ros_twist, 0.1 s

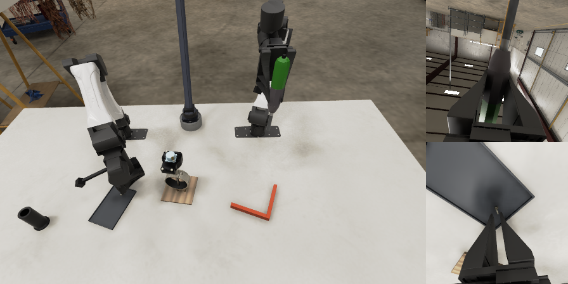R 364 -220 27, 0 1 -100, -82 -57 -1, 11. L 295 273 366, 99 0 -17, -1 100 0, 30. Camera 752 130 717, -66 -3 -75, 0 100 -3

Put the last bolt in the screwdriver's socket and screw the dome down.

right_twist: {linear: {x: -0.008, y: -0.002, z: -0.016}, angular: {x: 0.00, y: 0.00, z: 0.18}}
right_gripper: {position: 0.011}
left_twist: {linear: {x: 0.000, y: 0.000, z: 0.000}, angular: {x: 0.00, y: 0.00, z: 0.00}}
left_gripper: {position: 0.020}
